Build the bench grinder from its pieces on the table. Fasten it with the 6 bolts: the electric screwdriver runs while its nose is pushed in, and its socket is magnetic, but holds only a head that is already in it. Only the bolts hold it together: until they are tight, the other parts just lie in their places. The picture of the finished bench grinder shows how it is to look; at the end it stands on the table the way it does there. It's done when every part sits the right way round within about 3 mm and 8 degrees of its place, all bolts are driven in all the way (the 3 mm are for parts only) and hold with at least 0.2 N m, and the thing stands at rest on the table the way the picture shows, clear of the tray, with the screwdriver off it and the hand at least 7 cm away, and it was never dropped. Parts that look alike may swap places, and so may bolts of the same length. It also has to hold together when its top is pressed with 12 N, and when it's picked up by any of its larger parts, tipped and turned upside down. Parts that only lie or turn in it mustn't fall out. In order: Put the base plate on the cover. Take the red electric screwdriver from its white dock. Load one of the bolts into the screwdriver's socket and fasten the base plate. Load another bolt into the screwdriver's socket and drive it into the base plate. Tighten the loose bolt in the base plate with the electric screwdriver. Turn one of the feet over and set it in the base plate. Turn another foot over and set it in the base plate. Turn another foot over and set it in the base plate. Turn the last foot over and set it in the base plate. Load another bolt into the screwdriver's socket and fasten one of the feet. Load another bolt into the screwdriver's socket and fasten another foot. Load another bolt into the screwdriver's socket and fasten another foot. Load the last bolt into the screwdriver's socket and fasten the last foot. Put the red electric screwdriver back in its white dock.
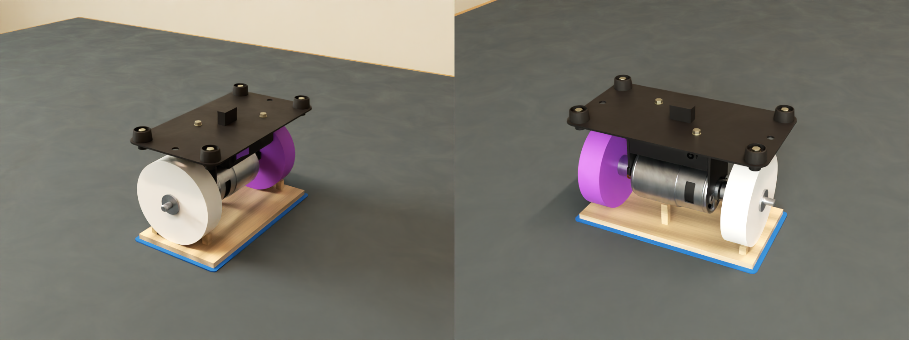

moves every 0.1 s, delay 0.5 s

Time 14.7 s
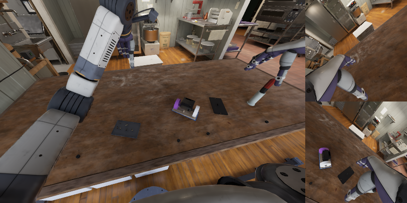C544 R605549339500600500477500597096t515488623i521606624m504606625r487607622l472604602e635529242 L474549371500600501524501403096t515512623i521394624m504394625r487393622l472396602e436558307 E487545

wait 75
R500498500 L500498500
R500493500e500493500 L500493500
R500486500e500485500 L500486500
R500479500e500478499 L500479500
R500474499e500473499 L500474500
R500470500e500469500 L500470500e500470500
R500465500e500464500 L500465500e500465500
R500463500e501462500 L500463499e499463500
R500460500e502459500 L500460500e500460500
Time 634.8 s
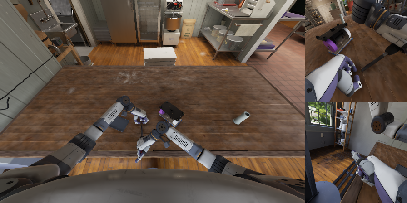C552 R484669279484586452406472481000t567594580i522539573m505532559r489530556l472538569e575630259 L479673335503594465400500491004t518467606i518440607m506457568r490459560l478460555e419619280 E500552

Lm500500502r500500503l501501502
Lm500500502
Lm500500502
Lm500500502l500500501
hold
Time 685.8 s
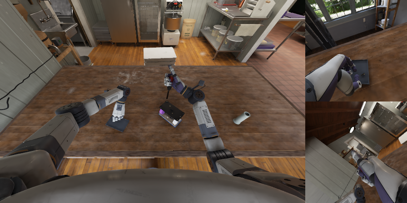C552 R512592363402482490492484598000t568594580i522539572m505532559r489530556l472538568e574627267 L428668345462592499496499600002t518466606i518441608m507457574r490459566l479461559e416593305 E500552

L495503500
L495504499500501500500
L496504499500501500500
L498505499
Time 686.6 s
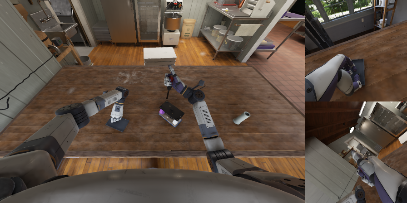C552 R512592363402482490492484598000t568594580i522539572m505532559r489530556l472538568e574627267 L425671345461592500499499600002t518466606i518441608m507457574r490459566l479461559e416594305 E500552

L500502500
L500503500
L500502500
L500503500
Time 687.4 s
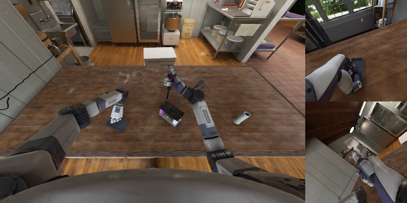C552 R512592363402482490492484598000t568594580i522539572m505532559r489530556l472538568e574627267 L424673345461592500499500600002t518466606i518441608m507457574r490459566l479461559e417595305 E500552

hold
hold
L500501499t500500499i500501499
L500502499t501497498i501504498m500500498r500500498l500500498
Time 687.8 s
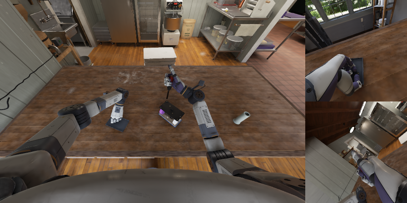C552 R512592363402482490492484598000t568594580i522539572m505532559r489530556l472538568e574627267 L424673345461592500500500600002t518466606i518441608m507457574r490459566l479461559e417595305 E500552

L500503499m500500497r500500497l500500497
L499503500t500497499m500500497l501500497
Lt500497499i500502499m500500497r500500497l501499497
L499503500i500502500m500500497r500500497
Lm500500497l500500498
L500504499m500500497r499500497l500500498
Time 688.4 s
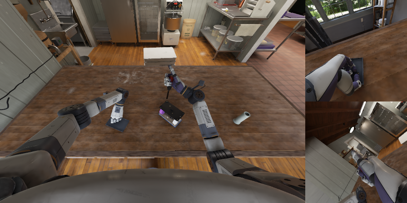C552 R512592363402482490492484598000t568594580i522539572m505532559r489530556l472538568e574627267 L424673345462592500500499600000t518464606i518442607m507457574r490459566l479461559e417595305 E500552

Lm500500497l500500498
Lt499500501i500499501r500499498
Lm500499499l500499500
Lt499501502i500498502m500499501r500499501l500499501
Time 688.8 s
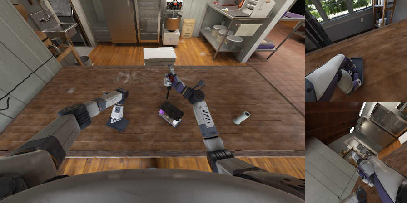C552 R512592364402482490492484598000t568594580i522539572m505532559r489530556l472538568e574627267 L424674345461592501499499600000t519461604i519445605m507457570r491459562l480460555e418595305 E500552

Li499497502m500500503r500500502l500500502
L499504499m500500504r500500503l500501503
Lt498500501i499499501
Li500500501m500500501l500500501
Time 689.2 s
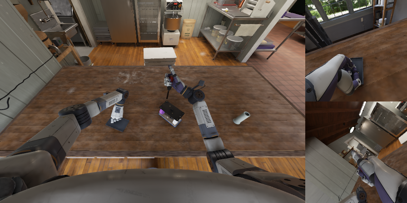C552 R512592364402482490492484598000t568594580i522539572m505532559r489530556l472538568e574627267 L424674345461592501499499600000t519461604i519446605m507457566r490459559l479460553e418595305 E500552

Lt499498500i500501501m500500498r499500499l500499499
Li500502500m500500497r499500497l501499498
Ll501499498
Lt499498500m500500497r500499497l500499498
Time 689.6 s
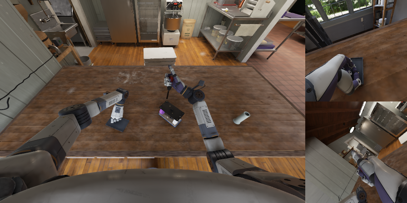C552 R511592364402482490492484598000t568594580i522539572m505532559r489530556l472538568e574627267 L424674345461592501499499600000t519461604i519446606m507457568r490459561l479460555e418595305 E500552

Lm500500497r500499497l500500498
Ll500500498
Lm500499498r500499498l500499498
hold
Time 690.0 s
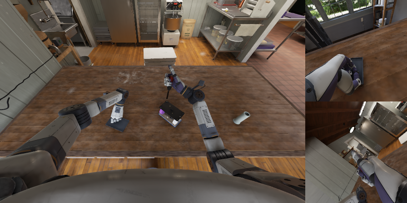C552 R511592364402482490492484598000t568594580i522539572m505532559r489530556l472538568e574627267 L424674345461592501499499600000t519460605i519447606m507456567r490459560l479460554e418595305 E500552

hold
hold
hold
Lt499497499i500502500
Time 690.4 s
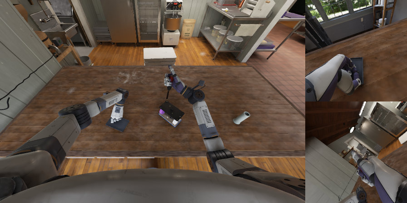C552 R511592364402482490492484598000t568594580i522539572m505532559r489530556l472538568e574627267 L424674345461592501499499600000t519460605i519447606m507456564r490458556l478458551e418595305 E500552

L499503499t500492497i501506498m500500501r500500501l501501501
L499500499t501487493i502511494
L500498500t501486492i503512493
L500495500t501485491i503513492m500500499r500500499l500500499
L500493500i503514491
L499494500r500499499l500499499
L500497500
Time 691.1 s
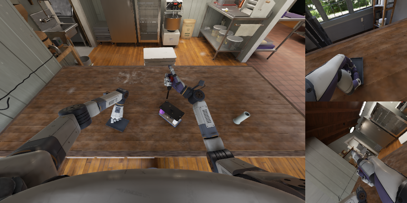C552 R511592364402482490492484598000t568594580i522539572m505532559r489530556l472538568e574627267 L424674345462592501499499600000t519460605i519447606m507455564r490457557l478458551e417595305 E500552

L500499500
hold
hold
Li503514490
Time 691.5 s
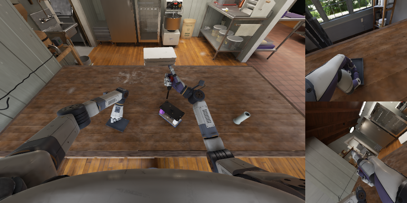C552 R512592363402482490492484598000t568594580i522539572m505532559r489530556l472538568e574627267 L424672345461592500499500600000t519459605i519447607m507455563r490458556l478459551e416594305 E500552

hold
hold
hold
hold
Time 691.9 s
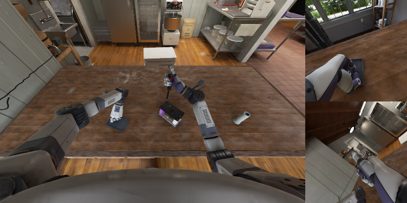C552 R512592363402482490492484598000t568594580i522539572m505532559r489530556l472538568e574627267 L424671345461592500499500600000t519459605i519447607m507455563r490457556l478458551e416594305 E500552

hold
hold
hold
hold
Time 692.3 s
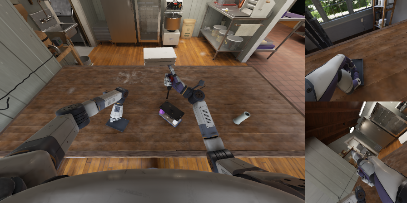C552 R512592363402482490492484598000t568594580i522539572m505532559r489530556l472538568e574627267 L424672345461592500499500600000t519459606i519447607m507455563r490457556l478458551e416594305 E500552

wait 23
R497499498500499499500 L501498499
R492499494501497497500 L503496498501498500500
R484500487502493493500 L507494498503495500500
R474501477503489489500 L514493497505490499500
R468503470504485487500 L522493495508484498500
R464506465505483486500 L529494493510478498500
R464508462506482485500 L533496492510474498500
R465510459507482485500 L535497493509472498500
R468513457509482485500 L536498494507472497500
